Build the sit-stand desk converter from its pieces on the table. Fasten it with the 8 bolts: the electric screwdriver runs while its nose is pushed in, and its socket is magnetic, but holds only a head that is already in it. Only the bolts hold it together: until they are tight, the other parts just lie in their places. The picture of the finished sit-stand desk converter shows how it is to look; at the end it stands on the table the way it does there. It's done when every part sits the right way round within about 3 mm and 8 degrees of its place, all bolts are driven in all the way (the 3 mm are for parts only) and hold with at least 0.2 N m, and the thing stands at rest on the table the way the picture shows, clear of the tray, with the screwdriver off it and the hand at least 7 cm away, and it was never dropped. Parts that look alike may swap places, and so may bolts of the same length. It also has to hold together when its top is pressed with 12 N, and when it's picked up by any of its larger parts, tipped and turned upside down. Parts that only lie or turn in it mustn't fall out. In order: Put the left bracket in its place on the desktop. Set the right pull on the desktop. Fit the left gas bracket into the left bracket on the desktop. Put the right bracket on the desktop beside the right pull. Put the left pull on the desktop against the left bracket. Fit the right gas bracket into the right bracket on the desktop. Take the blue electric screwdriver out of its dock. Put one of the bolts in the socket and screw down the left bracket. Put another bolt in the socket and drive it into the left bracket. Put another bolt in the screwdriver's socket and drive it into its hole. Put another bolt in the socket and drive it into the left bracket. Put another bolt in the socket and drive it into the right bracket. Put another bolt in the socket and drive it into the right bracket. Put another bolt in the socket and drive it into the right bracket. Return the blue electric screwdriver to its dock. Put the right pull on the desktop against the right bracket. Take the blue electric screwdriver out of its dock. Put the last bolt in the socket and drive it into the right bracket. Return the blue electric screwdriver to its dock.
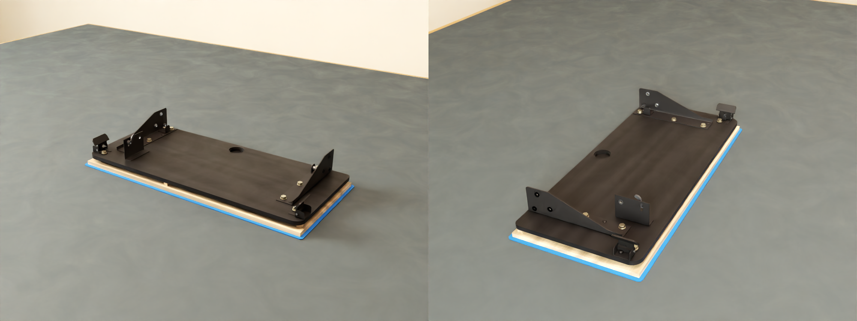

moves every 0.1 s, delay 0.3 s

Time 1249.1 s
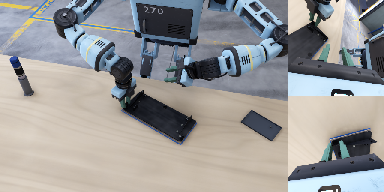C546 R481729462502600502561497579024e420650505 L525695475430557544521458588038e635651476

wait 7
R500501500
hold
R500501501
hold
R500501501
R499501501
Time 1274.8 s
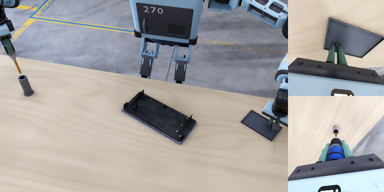C546 R360672488500600500449500586036e384625561 L641734437516597520424499565009e652642490

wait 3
L501501500
hold
L500501500
L499501500
L499502500
hold
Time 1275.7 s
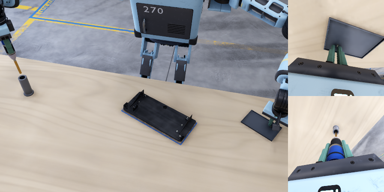C546 R360672488500600500449500586036e384625561 L641734437516597520424499565009e652643490

L500500500
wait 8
L500501500500500500497
hold
hold
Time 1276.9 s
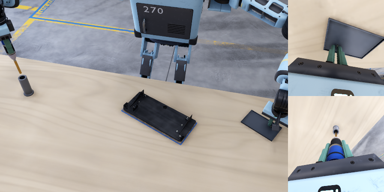C546 R360672488500600500449500586036e384625561 L641734437516597520424499565009e652643490

L500501501500500500497
hold
hold
hold
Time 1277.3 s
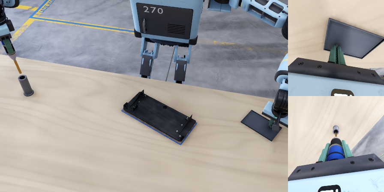C546 R360672488500600500449500586036e384625561 L641734436516597520424499565002e652643490

hold
L500501500501500500504
hold
L500501500500500500500
hold
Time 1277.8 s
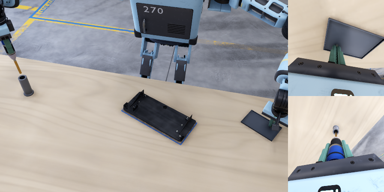C546 R360672488500600500449500586036e384625561 L641734437516597520424499565002e652643490

hold
hold
hold
hold
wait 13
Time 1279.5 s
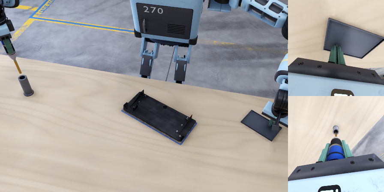C546 R360672488500600500449500586036e384625561 L641734437516597520424499565002e652643490

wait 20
R504499500 L501500500
R509499500 L501497500
R516499500500499500500 L499492501
R524499500 L496488502500501502500
R533500500500499500500 L491484505501503504500
R541501500 L485480508502504506500
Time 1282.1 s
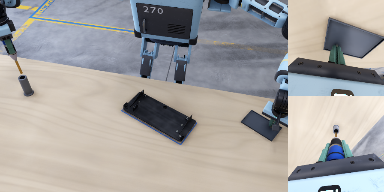C546 R362672488500600500449499586036e384625561 L641734437516597520424499565002e652643490

R547502500500498499500 L476479511502506509500
R549502499500498499500 L468481514501508513500
R550501498500498500500 L463486517502510516500
R550500498e501496492 L459490518502511517500
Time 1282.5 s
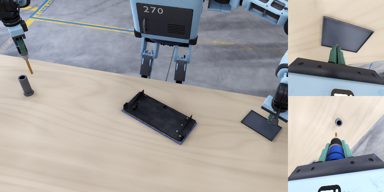C546 R376672488499600500448499585036e384626564 L637727439511597521426494568002e655640493

R550501499500498499500 L457496519500512518500
R551501500 L455499520499512519500
R550502501500499500500 L454500521499512520500
R549501499500498500500 L452499520498512520500e502501502
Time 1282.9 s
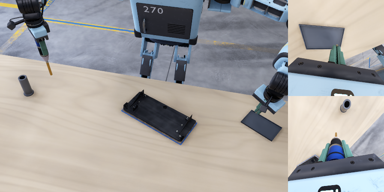C546 R401673487499600500445500583036e384625561 L619720447490597522443476579002e659638498

R548501498e506494476 L452499521497512520500
R547501498500498499500 L453498521496511520500
R547500498 L455498521494510520500
R547504500501498500500 L455501522494510520500
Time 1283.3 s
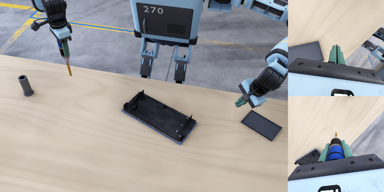C546 R420674487499600500443500582036e385625555 L601719455470592524464466587002e660639499

R546500498e513493467 L454498520493510520500
R545500498500498500500 L453498520492510520500
R545500498 L454499520491509520500
R547500498500499499500 L454501520490507520500
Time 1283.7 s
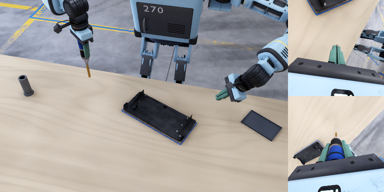C546 R441676486500600500441500581036e389623543 L581719464447582524490466593002e660640499

R548502499500498499500e525495464 L457505520490506519500
R549501499 L459505519490506518500
R549501499500498500500 L465506516491505515500
R549503498500498500500 L472508513493503512500
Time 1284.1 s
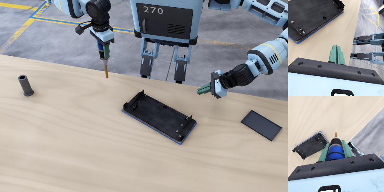C546 R461676485500600500439500579036e397621527 L560718474428566523511479597002e657647498

R550503497e538497467 L481508509495502508500
R550501498500499499500 L488506506496501505500
R550500499500498500500 L494503503
R549500500500498500500
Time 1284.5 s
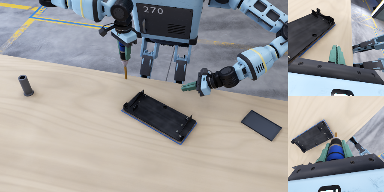C546 R483677484499600500437499578036e411620511 L545721481417551521522496597002e653657496

R549499499499498499500e544497479
R548500499499498499500
R546501499
R544502499500499500500
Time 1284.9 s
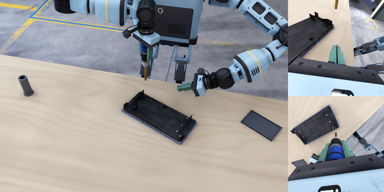C546 R508678484499600500435499576036e435618496 L541723482414548520523500597002e652660496

R539505498500498500500
R534506497
R525506497
R518506497
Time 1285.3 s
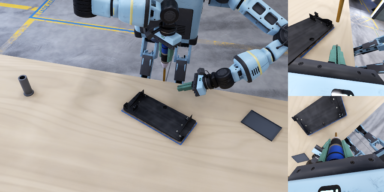C546 R526679483500600500434499575036e450619491 L541722482415548520523500597002e652660496

R511504498
R506502499
R503500499
hold
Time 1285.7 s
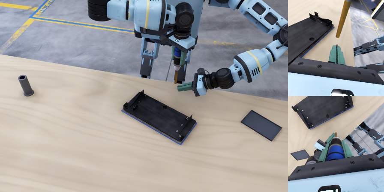C546 R539683482500600500433500574036e463622489 L541723482415548520523500597002e652660496

hold
hold
hold
hold
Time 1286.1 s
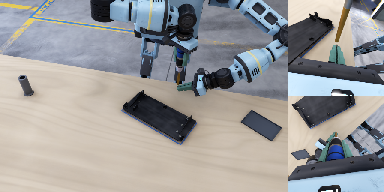C546 R540683481500600500433500574036e463622489 L541723482415548520523500597002e652660496

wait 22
R501501501
R501503502
R501505502
R501506502
R501506501 L500499500
R501504501
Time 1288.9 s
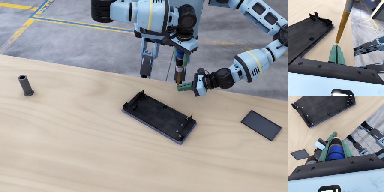C546 R540685482500600500433500574036e464623489 L541723482415548520523500597002e652660496

R500502500
R501501500
hold
R501500500
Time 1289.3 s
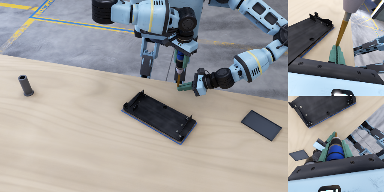C546 R541687482500600500433500574036e464624489 L541722482415548520523500597002e652660496

R500500501 L500500500
R499500501
hold
R498499500
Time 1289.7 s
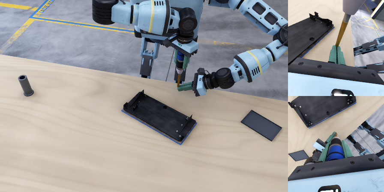C546 R541687482499600500433499574036e465624489 L542722482415548520523500597002e652660496

R499499499
R499500498
R501500498
hold
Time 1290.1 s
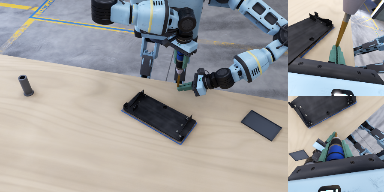C546 R540687482500600500433500574036e464624489 L541722482415548520523500597002e652660496

R502499500
R502499501
R501499502
R499500502
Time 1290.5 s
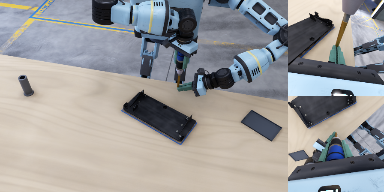C546 R541687482499600501433499574036e464624489 L542723482415548520523500597002e652660496

hold
R498499500
R498499500500496500500
R499500499500488500500
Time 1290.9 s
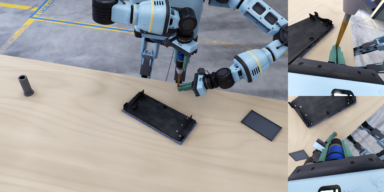C546 R541687482500600500433500574036e464624489 L542723482415548520523500597002e652660496

R500500499500483500500
R501500499500482500500
R501500500500482500500
R501500500499482500500
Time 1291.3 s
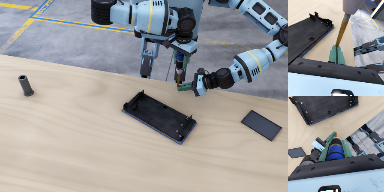C546 R540687482500600500424500565036e463624489 L541723482415548520523500597002e652660496

R501499501499482500500
R500500500500482500500
R500500500500482499500
R499500500500482499500
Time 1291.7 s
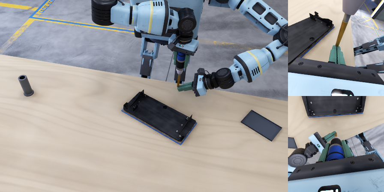C546 R541687482500600500409500542036e464625489 L542723482415548520523500597001e652660496

R500500500500482500500
R500500500500482500500
R500500500500482500500
R500500500500482500500
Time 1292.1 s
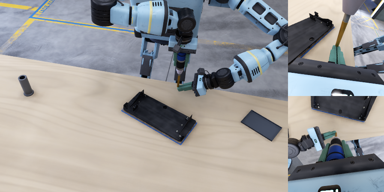C546 R540687482501600500401501515036e463626489 L542723482415548520523500597001e652660496

R500500500500482500500
R500500500500482500500
R500500500500482500500
R500500500500482499500
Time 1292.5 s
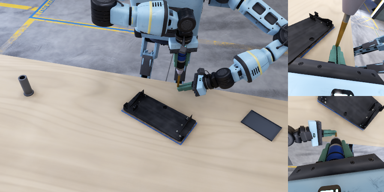C546 R540687482501600500401501487036e463626489 L541723482415548520523500597002e652660496

R500500500500489499500
R500500501500500500500
R501500501500505500500
hold
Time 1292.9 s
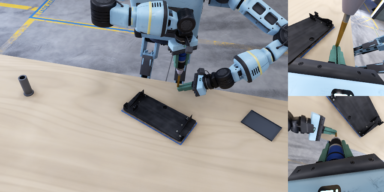C546 R540687482502600500408502461036e463627489 L542723482415548520523500597002e652660496

R500500500
hold
hold
Re500518500 L500499500500500501500
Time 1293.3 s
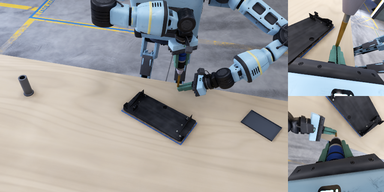C546 R540687482501600500406501465036e463627489 L542723482415548520523500597002e652660496

hold
hold
hold
hold
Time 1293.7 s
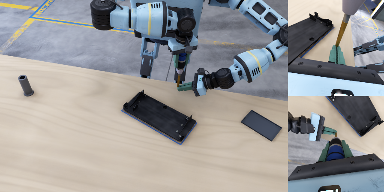C546 R540687482501600500406501465036e463630489 L542723482415548520523500597002e652660496

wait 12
L500500500500500500514
L500500500500500500512
hold
hold
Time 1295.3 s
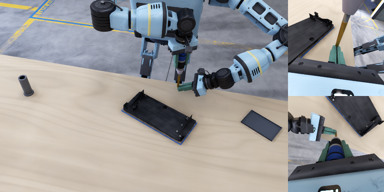C546 R540687482501600500406501465036e463631489 L542723482414548520523500597002e652660496

R500498500 L501500500
R500496500 L504500499
R500494500 L506500499
R500492500 L507500499
R500491500 L506500499
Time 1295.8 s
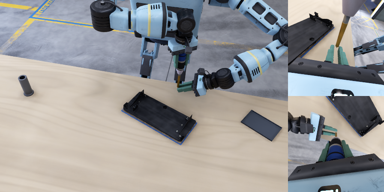C546 R540688482502600500406502465036e463631489 L542722482414548520523500597014e652660496

R500492500 L503500499
R500494500
hold
hold
